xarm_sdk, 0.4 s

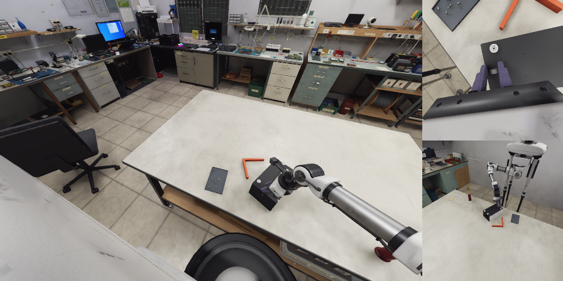R 624 -56 116, 14 35 -92, 93 -36 1, 24. Base. Head 25 45. Camera 244 35 715, 64 30 -70, 43 -90 0
arm.set_servo_cartesian([624.4, -56.3, 115.7, 179.7, -22.4, 68.9])
arm.set_gripper_position(185)
base.move(0.0, 0.0, 0.0)
head.move(25.3, 44.8)

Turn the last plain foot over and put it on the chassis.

arm.set_servo_cartesian([626.1, -52.7, 114.1, 179.9, 0.5, 68.8])
head.move(25.2, 44.8)
